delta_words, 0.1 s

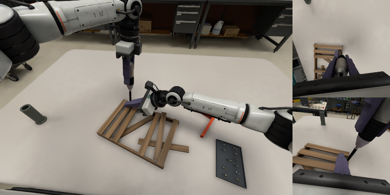R -94 463 370, -78 56 29, 35 0 94, 0. L -78 336 414, -11 99 -10, 24 12 96, 36. Base. Head 6 48. Camera 510, 0 74 67, 100 0 0

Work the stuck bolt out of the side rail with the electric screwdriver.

R right 3 down 13 near 2 tipnear 1 tipright 1 L down 1 tipaway 0 close 10 B500500500
